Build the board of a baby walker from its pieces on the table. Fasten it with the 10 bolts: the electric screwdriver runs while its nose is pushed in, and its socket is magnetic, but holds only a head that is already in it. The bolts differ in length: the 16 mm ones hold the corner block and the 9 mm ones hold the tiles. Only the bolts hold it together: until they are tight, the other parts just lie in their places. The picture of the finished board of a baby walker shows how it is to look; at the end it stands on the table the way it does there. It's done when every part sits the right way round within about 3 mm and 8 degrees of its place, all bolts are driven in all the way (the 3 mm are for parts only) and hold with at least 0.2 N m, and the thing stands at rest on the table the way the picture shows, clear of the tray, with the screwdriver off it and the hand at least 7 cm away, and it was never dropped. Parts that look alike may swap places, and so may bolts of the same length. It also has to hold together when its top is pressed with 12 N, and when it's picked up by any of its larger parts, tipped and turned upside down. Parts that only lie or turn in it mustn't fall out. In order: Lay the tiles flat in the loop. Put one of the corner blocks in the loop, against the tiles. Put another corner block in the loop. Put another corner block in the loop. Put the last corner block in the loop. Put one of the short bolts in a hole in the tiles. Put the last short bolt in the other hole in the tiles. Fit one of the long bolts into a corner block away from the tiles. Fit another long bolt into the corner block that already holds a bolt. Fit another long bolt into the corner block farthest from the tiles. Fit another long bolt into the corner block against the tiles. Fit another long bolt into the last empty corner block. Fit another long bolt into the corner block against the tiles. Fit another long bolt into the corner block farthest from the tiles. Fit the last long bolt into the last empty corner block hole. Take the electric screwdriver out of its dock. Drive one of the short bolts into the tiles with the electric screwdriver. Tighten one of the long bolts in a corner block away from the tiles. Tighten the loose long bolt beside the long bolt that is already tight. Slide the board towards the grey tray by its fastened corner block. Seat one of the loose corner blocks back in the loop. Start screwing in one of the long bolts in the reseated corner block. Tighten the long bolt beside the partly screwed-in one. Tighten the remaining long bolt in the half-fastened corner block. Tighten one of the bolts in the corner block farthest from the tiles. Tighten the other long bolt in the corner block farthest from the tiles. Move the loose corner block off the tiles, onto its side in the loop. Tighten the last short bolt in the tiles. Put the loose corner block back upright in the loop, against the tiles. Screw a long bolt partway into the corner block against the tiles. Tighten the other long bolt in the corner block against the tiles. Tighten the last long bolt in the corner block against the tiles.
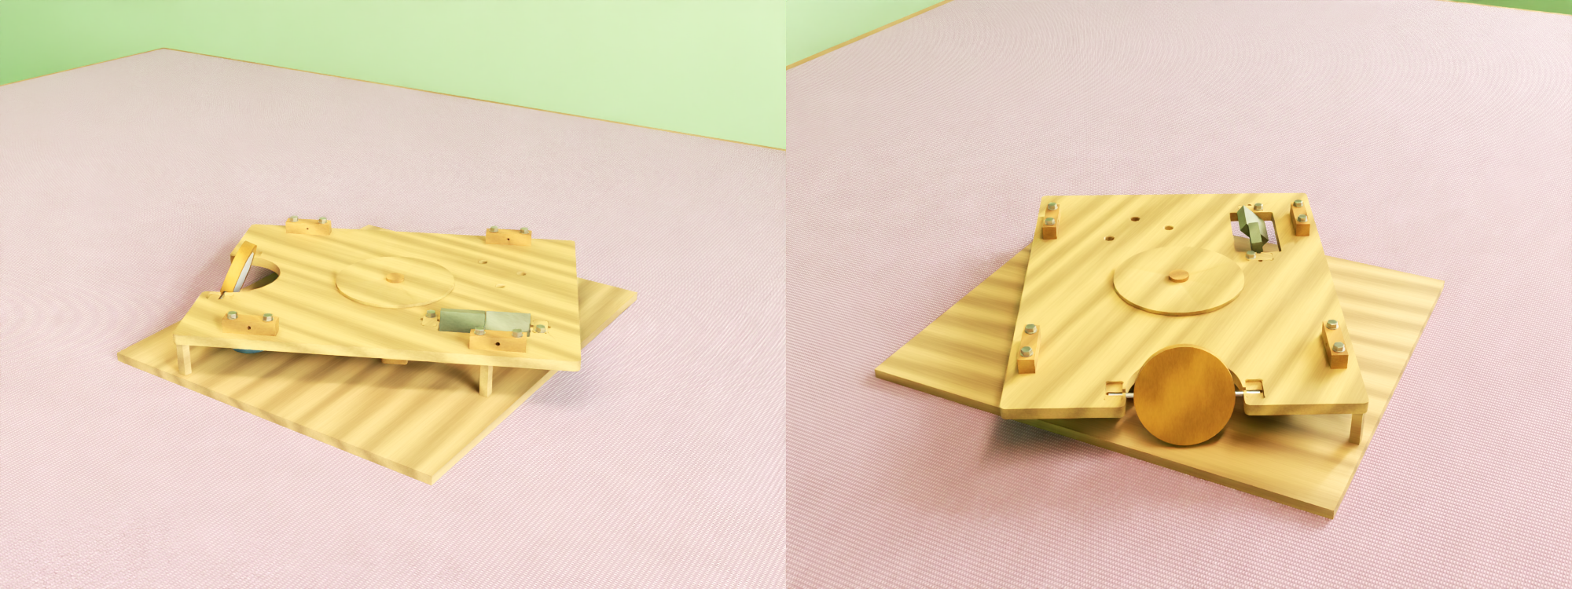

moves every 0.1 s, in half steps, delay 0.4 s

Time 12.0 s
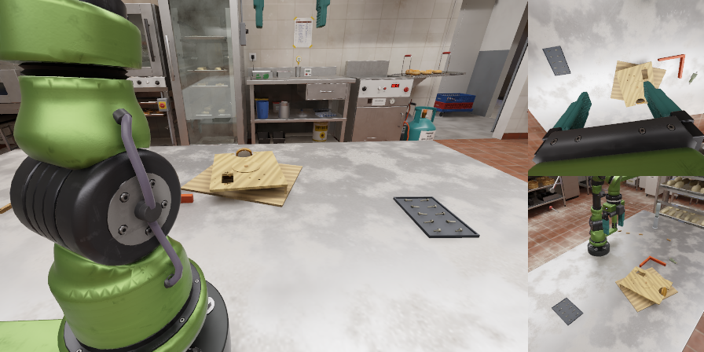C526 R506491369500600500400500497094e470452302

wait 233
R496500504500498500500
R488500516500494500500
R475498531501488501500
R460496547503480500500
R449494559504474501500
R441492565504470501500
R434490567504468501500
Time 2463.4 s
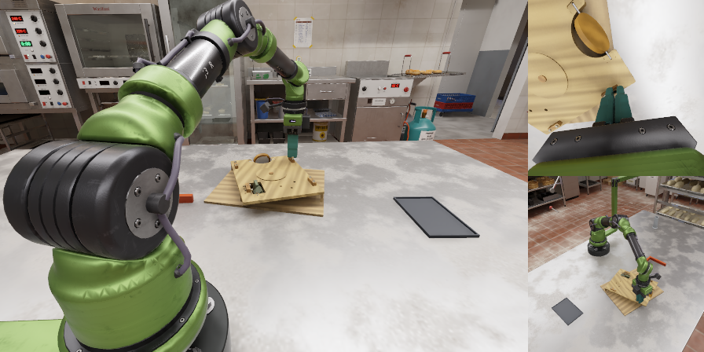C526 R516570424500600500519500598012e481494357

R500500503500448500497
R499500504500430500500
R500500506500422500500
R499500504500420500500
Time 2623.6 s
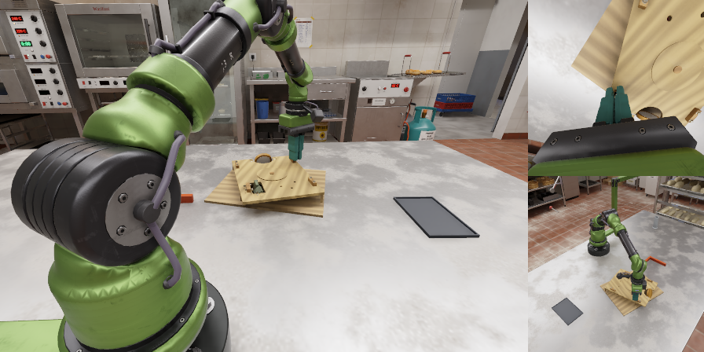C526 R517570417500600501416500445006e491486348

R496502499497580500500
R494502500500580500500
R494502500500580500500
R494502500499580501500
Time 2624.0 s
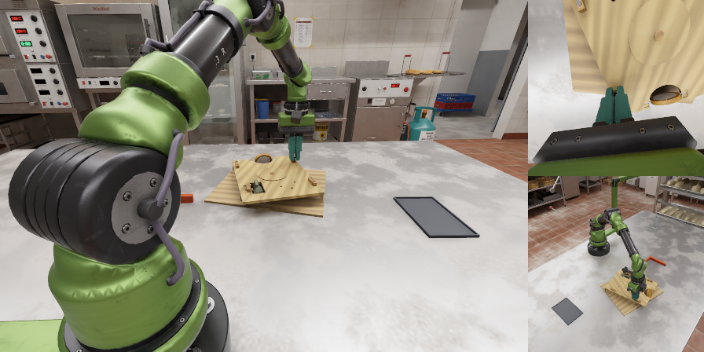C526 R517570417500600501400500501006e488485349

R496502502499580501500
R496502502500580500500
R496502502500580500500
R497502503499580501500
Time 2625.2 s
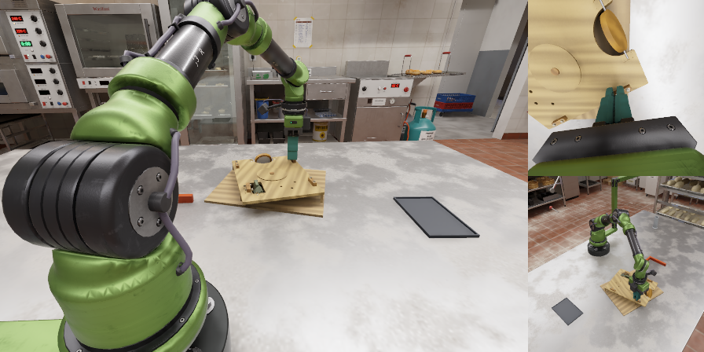C526 R515570418501600500515500599006e478488355

hold
R501500499500492500500
R501500499500478500500
R501498499500458500500
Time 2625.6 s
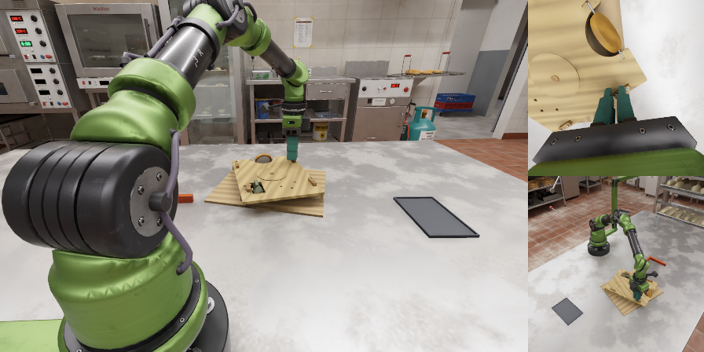C526 R515570419501600500522500598011e477489355

R501498499500438500500
R500500497500424500500
R500500494500420500500
R500500494500420500500
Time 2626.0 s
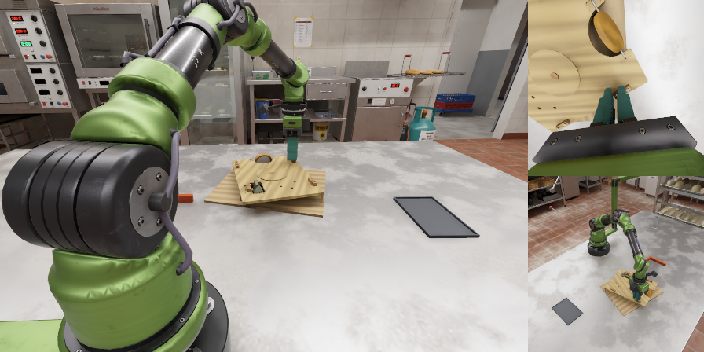C526 R515570418501600500515500599011e478489355

R503500494500420500500
R503500497500420500500
R503498500500420500500
R503498500500420500500
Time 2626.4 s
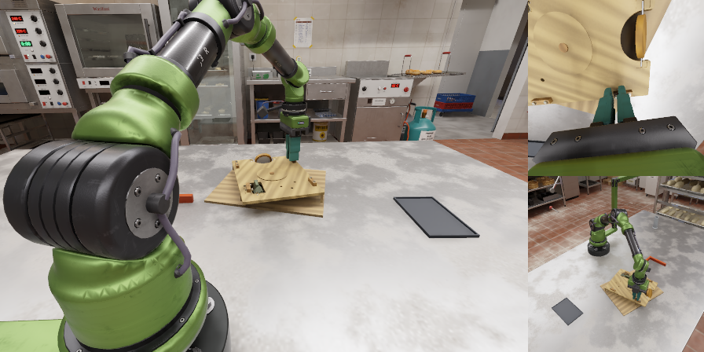C526 R515570418501600500464500593011e481487353

R504498498500420500500
R506500497499420499500
R504500498499420499500
R504500498499422501500
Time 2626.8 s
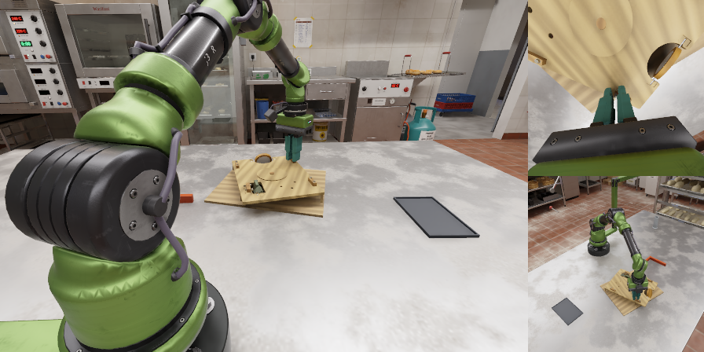C526 R516570417500600500418500558011e484486351

R504500498499420501500
R506500500500420500500
R503498503500420500500
R504498504500420500500
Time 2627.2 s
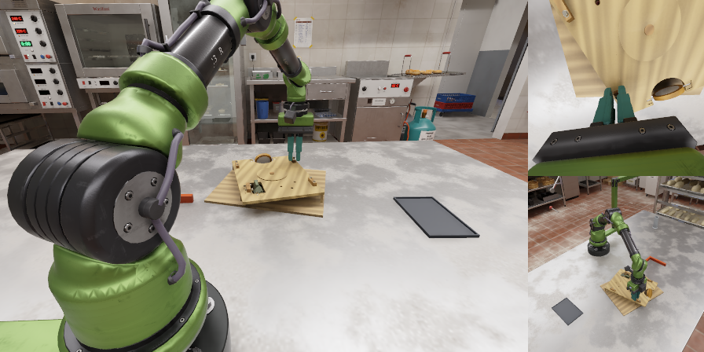C526 R517570417501600500400501502011e488485350

R502500504500420500500
R503500503500420500500
R502500504499420499500
R502502504500420500500
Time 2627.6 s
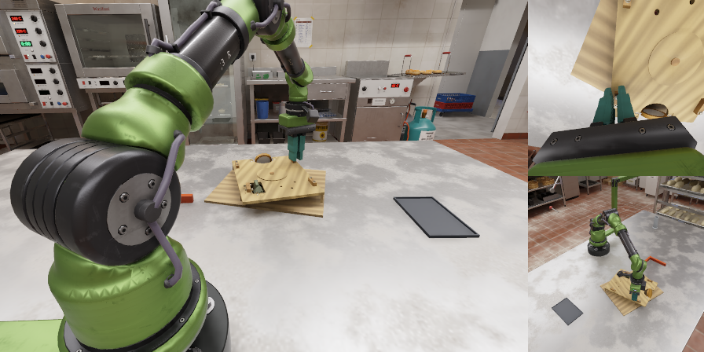C526 R518570417500600500416500446011e491486348

R500502506500420500500
R502500504500420500500
R499500504500420500500
R499500504500428500500
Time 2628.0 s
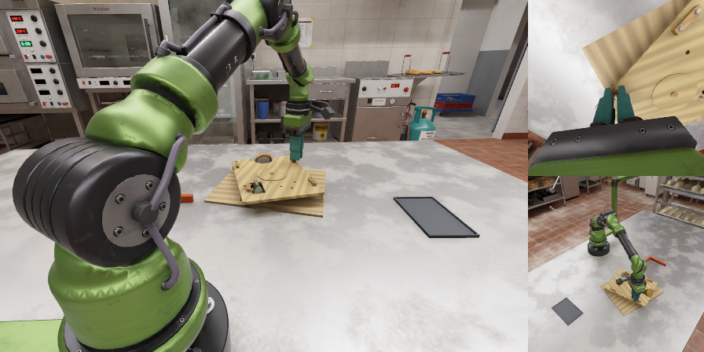C526 R518570418500600500460500408011e494488348

R500500503500444500500
R499500501500462500500
hold
R500500500
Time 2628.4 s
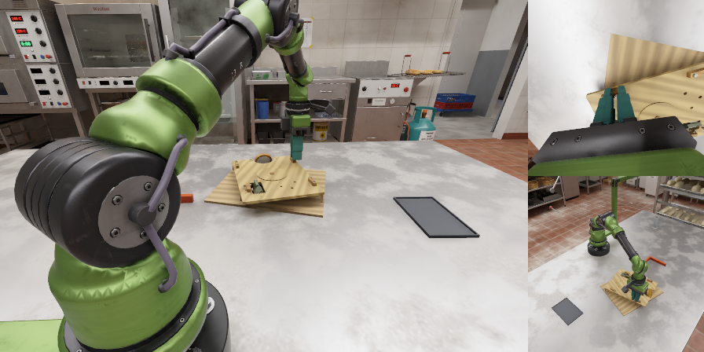C526 R518570418500600500511500401011e496489348

hold
hold
hold
hold
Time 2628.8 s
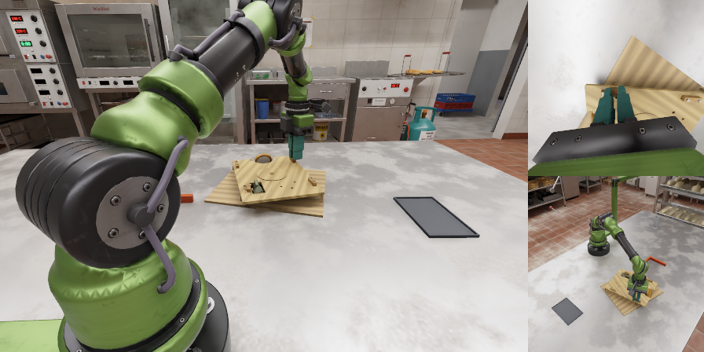C526 R518570419500600500546500411011e497490348

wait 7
R500500500500500500497
R500500500500500500508
hold
R500500500500500500497
R500500500500500500497
hold
hold
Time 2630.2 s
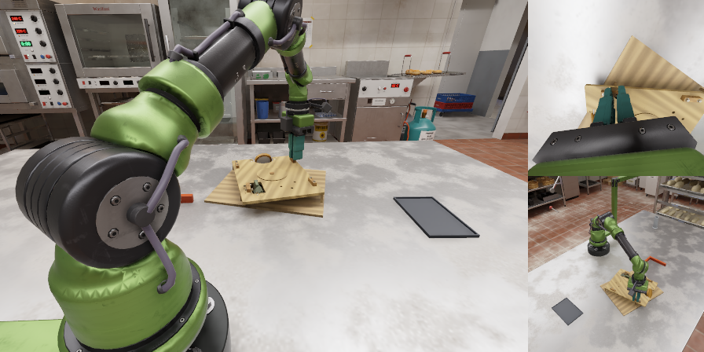C526 R518570419500600500546500411007e497490348

hold
R500500500500506500500
R501500499500522500500
R500502497500542500500
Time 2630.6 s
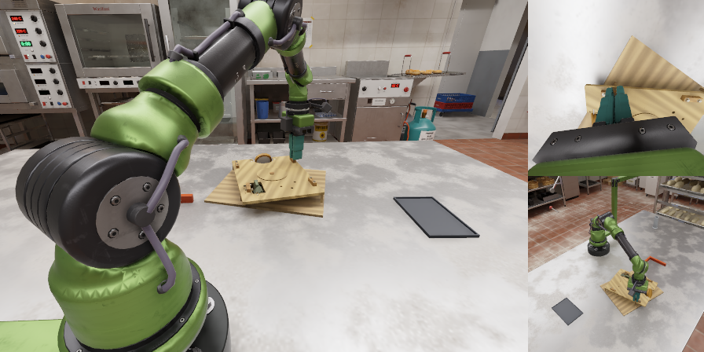C526 R518570419500600500546500411006e497490347

R501502496500562500500
R501502496500576500500
R498502496500580500500
R498502496500580500500
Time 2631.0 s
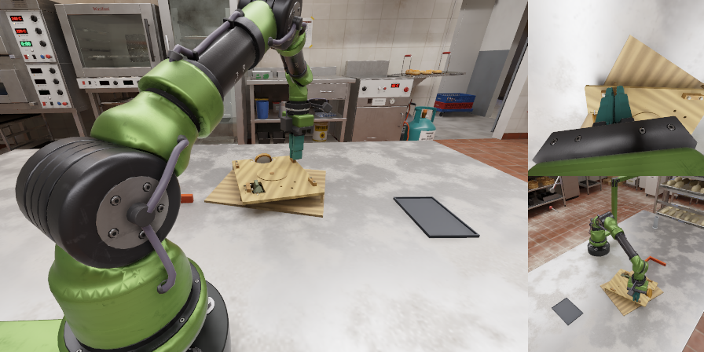C526 R518570419500600500539500408006e497489348

R498502496500580500500
R498502496500580500500
R498502496500580500500
R498502496500580500500
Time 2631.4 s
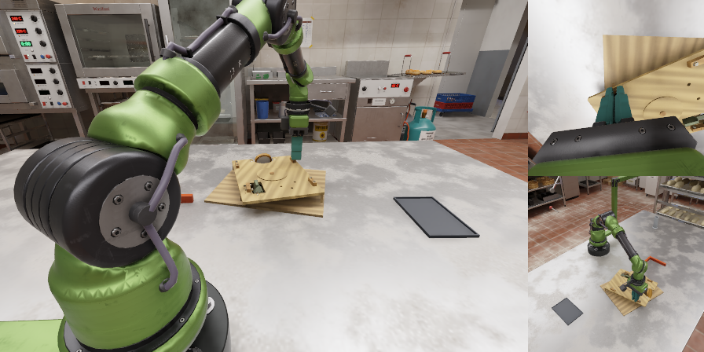C526 R518570418500600500496500400006e495488348

R497502497500580500500
R497502497500580500500
R497504497500580500500
R497504500499580501500e493502505
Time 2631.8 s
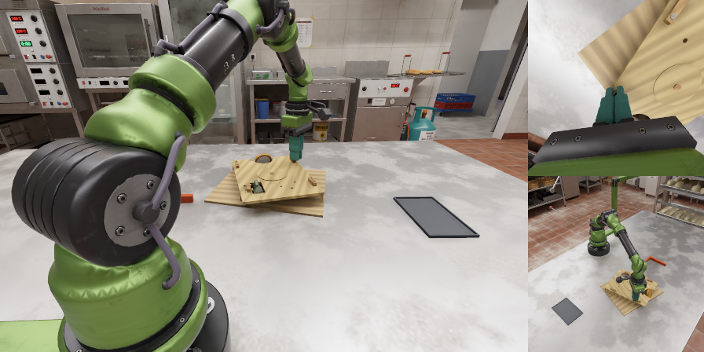C526 R518570417500600500435501424006e492487348

R497502500499580501500
R497502500500580500500
R496502502500580500500
R496502502500580500500
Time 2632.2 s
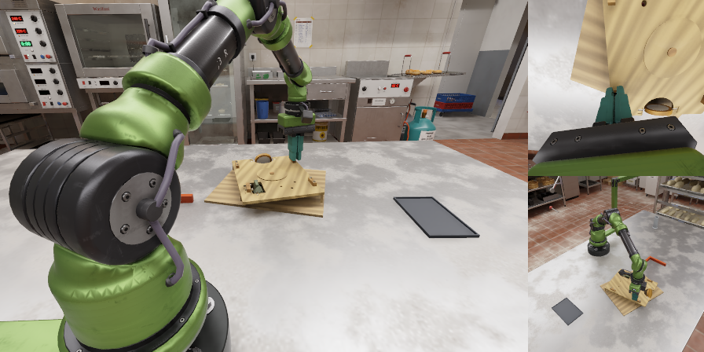C526 R517570417501600501404501473006e489486349

R497502500500580500500
R499502501500580500500
R499500501500580500500
R500502503500580500500
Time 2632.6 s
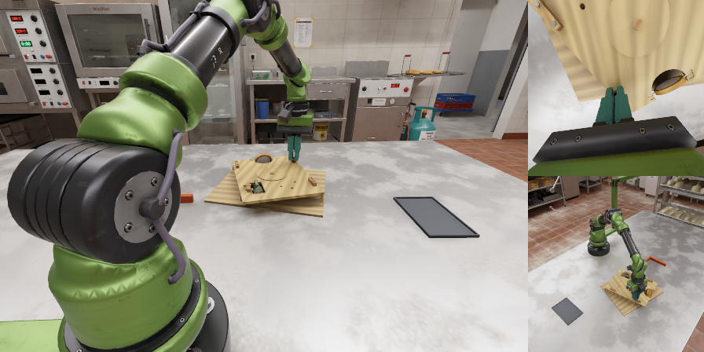C526 R516570417500600500405500531006e487486350

R500502503500580500500
R500502503500580500500
R499502504500580500500
R499502504500572500500
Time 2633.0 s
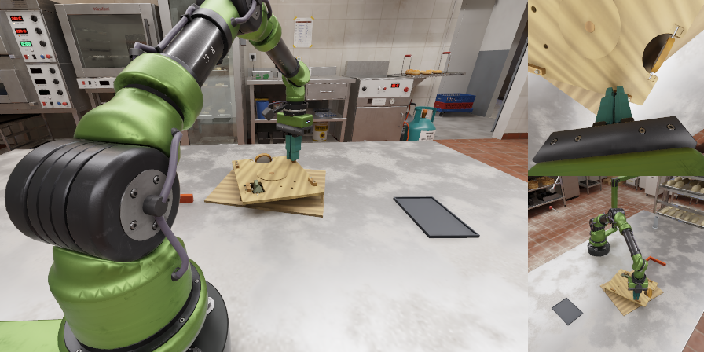C526 R516570417500600500438500579006e483486352

R500502503500556500500
R500502503500538500505
hold
hold
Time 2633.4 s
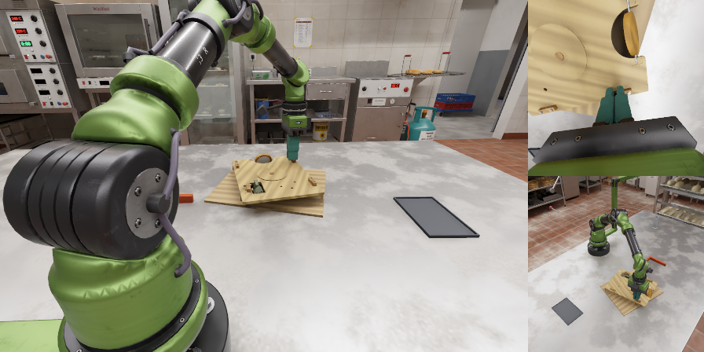C526 R515570418500600500493500600006e480487354

hold
hold
hold
R500498500500492500500
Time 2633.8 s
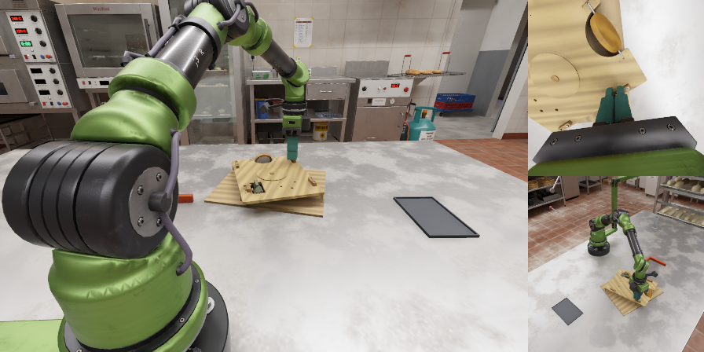C526 R515570419500600500522500598006e478489355

R499498499500478500500
R500500497500458500500
R498500496500438500500
R500498494500424500500
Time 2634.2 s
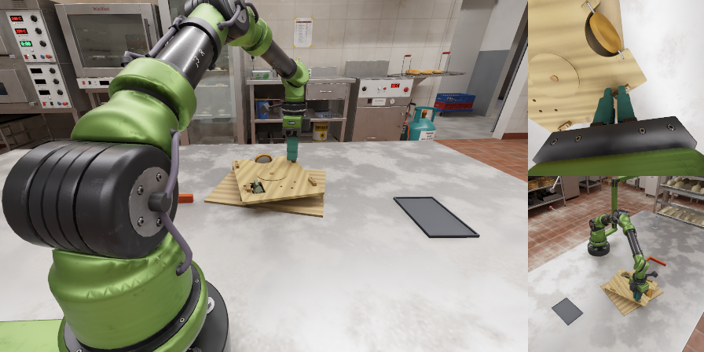C526 R515570419500600500522500598011e478489355

R501498496500420500500
R501500496500420500500
R501502496500420500500
R503500497499420499500
